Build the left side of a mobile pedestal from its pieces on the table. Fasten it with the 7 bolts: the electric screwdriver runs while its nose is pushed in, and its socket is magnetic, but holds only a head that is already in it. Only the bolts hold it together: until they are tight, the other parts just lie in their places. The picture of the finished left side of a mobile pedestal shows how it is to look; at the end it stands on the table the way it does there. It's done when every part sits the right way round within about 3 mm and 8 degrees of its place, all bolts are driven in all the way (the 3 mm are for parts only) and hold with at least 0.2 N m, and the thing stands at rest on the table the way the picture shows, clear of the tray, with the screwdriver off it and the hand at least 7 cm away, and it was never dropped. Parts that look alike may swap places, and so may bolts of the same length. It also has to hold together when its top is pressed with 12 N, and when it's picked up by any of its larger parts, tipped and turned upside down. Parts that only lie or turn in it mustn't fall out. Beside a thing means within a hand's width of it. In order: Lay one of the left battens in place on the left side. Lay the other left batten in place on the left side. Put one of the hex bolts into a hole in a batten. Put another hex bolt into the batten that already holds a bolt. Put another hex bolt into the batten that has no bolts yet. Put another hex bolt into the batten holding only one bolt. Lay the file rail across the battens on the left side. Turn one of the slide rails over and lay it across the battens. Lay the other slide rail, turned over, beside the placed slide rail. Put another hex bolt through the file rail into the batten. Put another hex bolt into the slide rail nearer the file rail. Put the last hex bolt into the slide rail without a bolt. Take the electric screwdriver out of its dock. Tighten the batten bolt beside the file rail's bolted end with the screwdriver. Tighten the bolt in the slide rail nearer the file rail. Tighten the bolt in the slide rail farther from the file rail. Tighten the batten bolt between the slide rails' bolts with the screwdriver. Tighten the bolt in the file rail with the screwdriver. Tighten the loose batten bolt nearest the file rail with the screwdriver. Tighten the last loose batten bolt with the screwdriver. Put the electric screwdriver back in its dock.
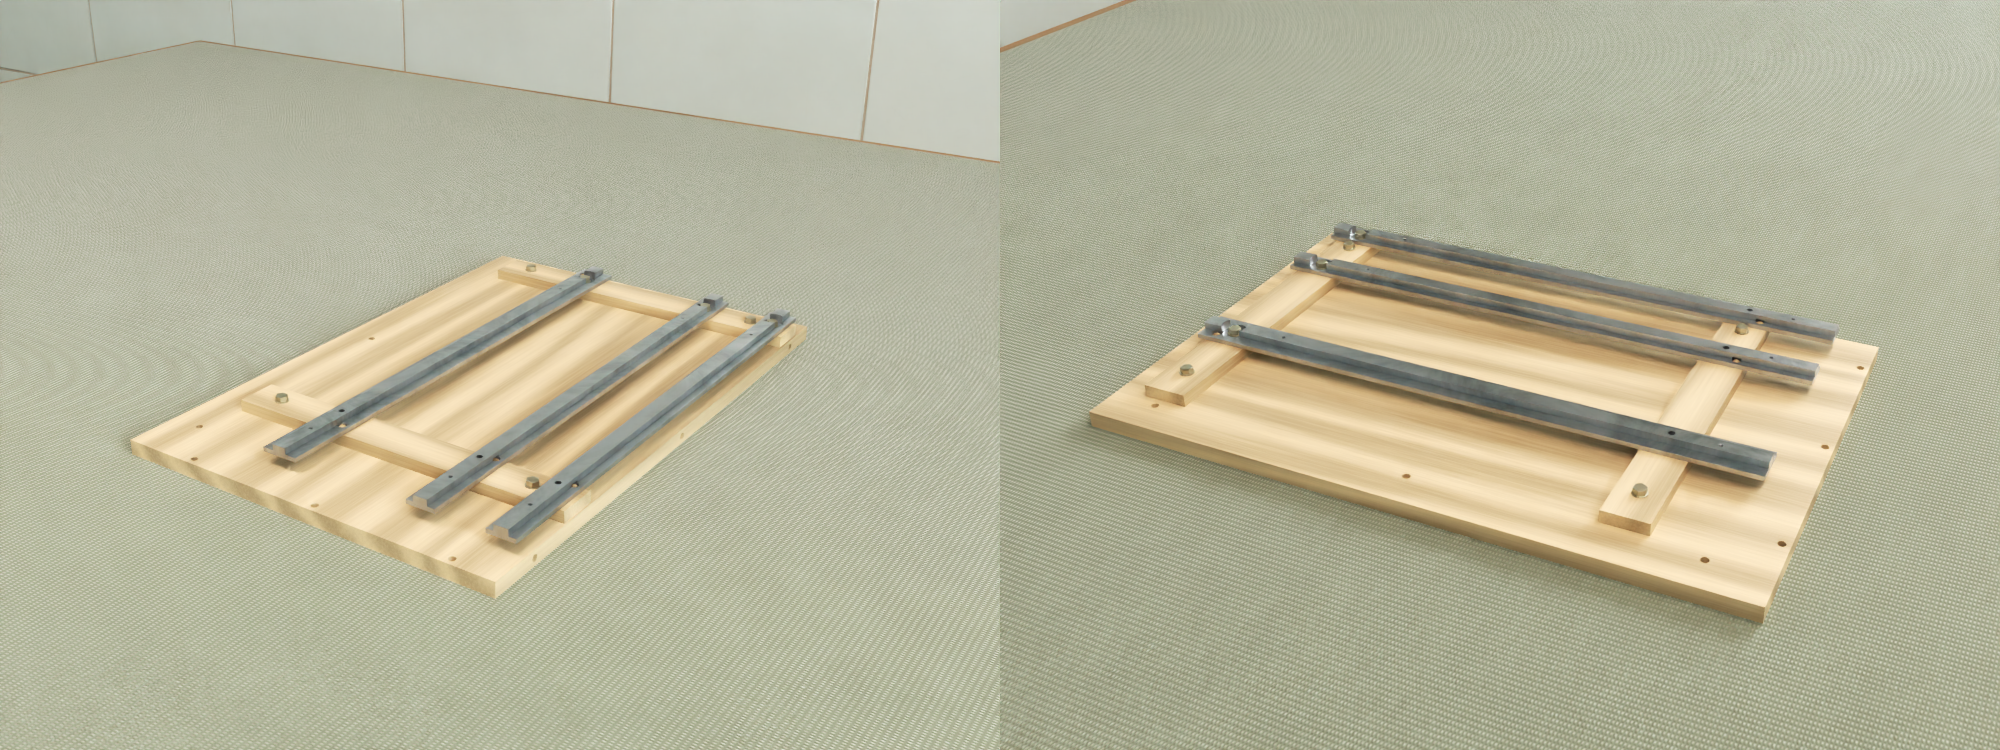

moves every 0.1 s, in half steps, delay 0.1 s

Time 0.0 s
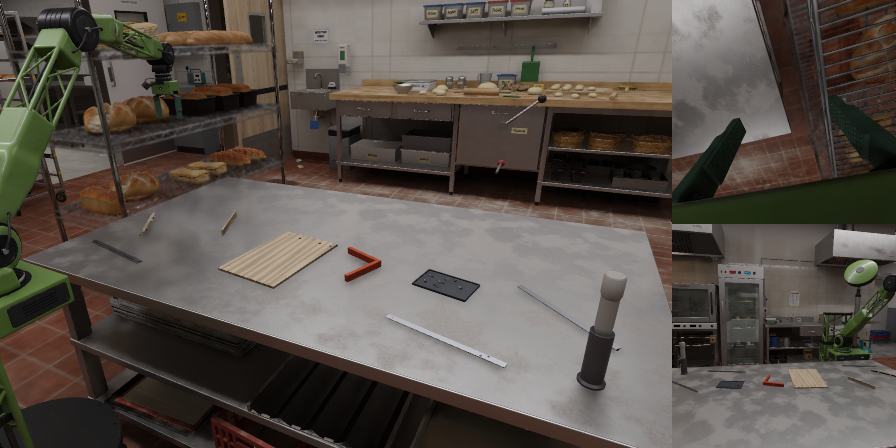C522 R323573727499600499412500547104e300489616

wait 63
B500502496
B500507487
B500514475
B499521464
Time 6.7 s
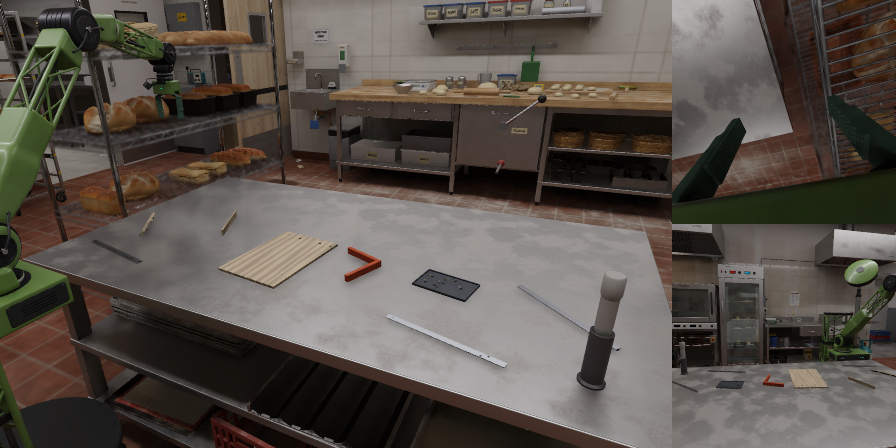C522 R326573727499600499412500548104e301489616

B498526455
B498531446
B496536439
B493539433
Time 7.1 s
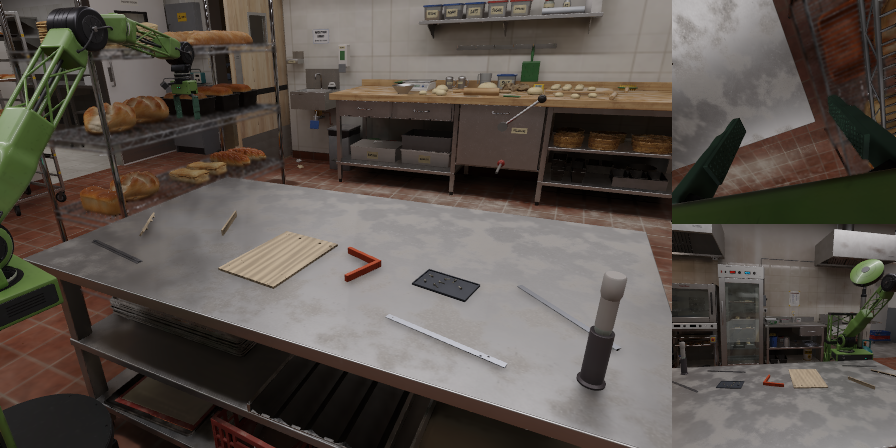C522 R348573722499600499420500560104e308489615

B491542428
B489543424
B485543423
B483542424
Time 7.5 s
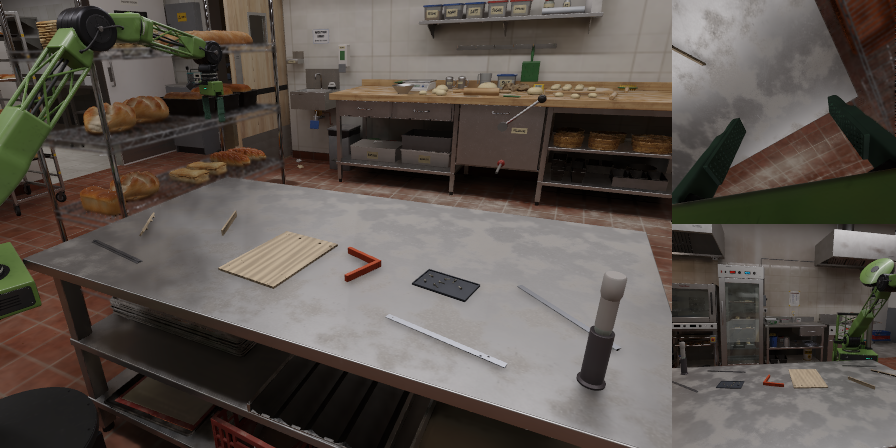C522 R380573705499600499435500576104e317489610

B482540426
B479536429
B479532434
B481528441
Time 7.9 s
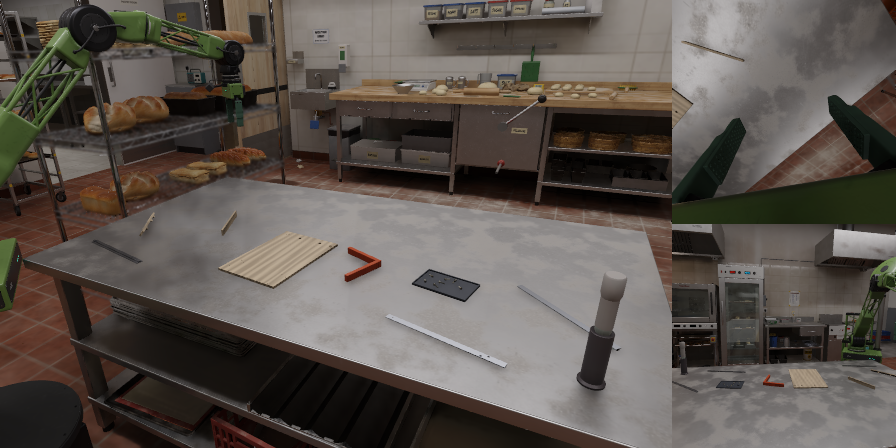C522 R405573676498600499454500589104e323489598

B482523449
B484518457
B488513467
B492508478
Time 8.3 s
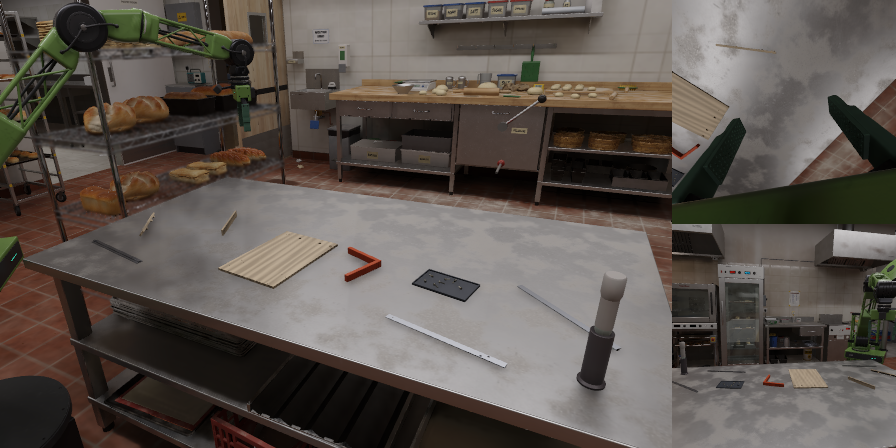C522 R418573650498600500469500595104e324489586

B496504489
hold
hold
hold
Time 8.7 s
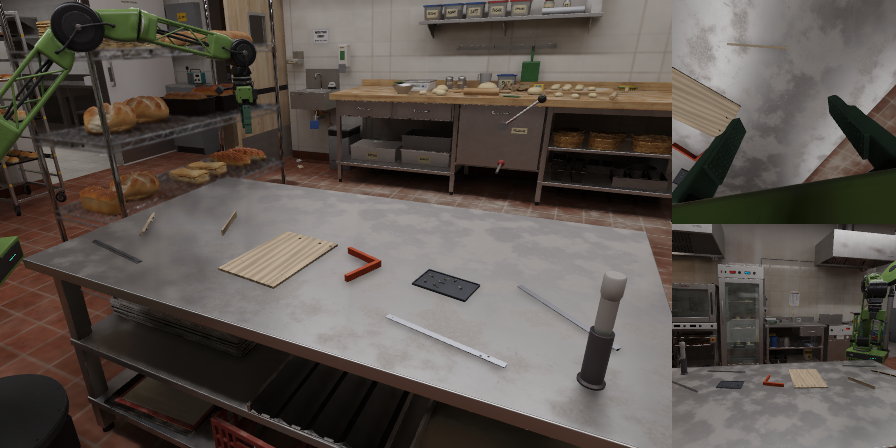C522 R421573643498600500473500596104e324489583

hold
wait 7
R500496500
R500484500e500484500
R500468500e500466500
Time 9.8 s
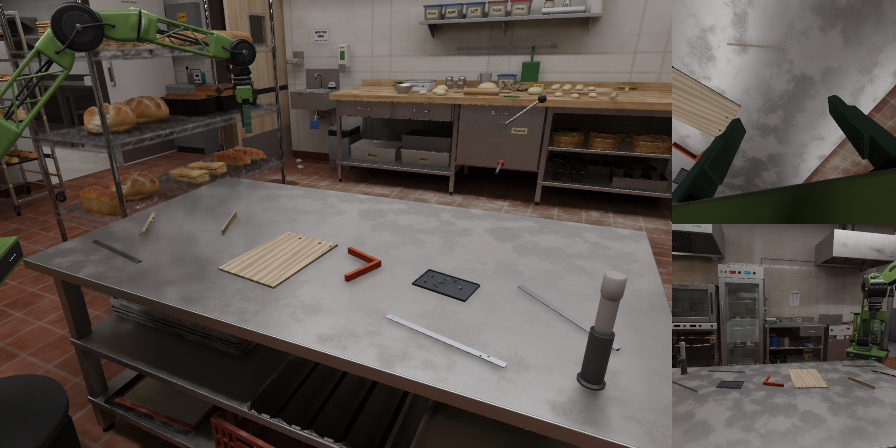C522 R421572643499600500473500596104e324489583

R500456500e500454500
R500450500e500446500
R500444500e500440500
R500442500e502436500
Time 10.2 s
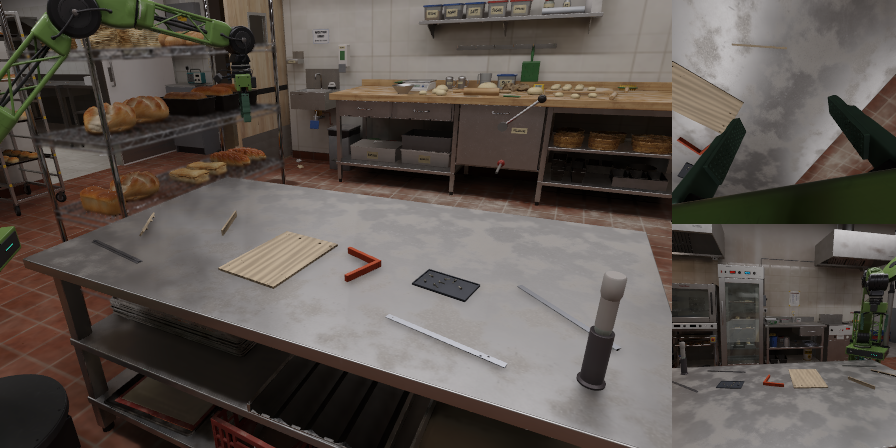C522 R421562643499600500473500596104e324480583

R500448500e504436503
R500458500e504442503
R500470500e506454503
Re506472503
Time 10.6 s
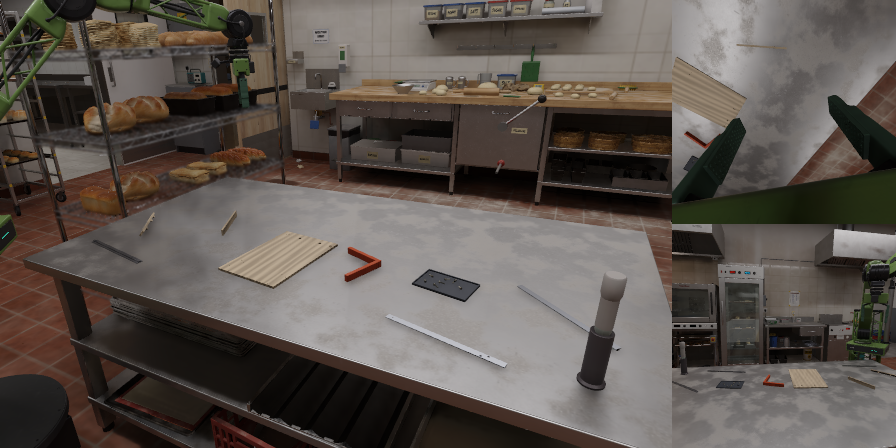C522 R421551643499600500473500596104e323469583

hold
hold
R500496500
hold
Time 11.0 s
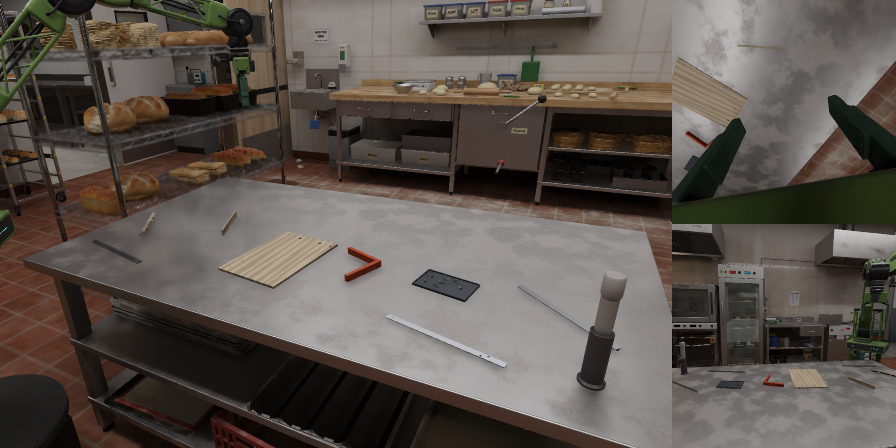C522 R421550643498600500473500596104e324466583

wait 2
R500502500
R496508497500496500500
R491518493500490500500
R484534486500484500500
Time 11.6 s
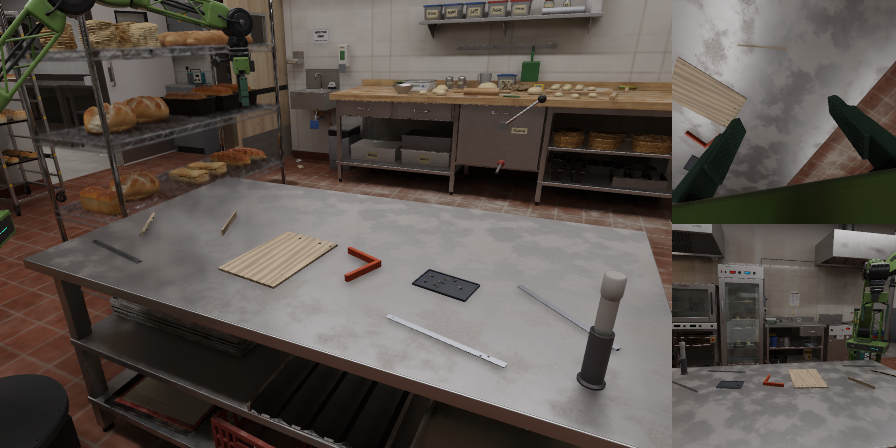C522 R420551643499600500472500596104e324466583

R479550479500476500494
R474566472500470500500
R470574468500466500500
R467576465500464500500
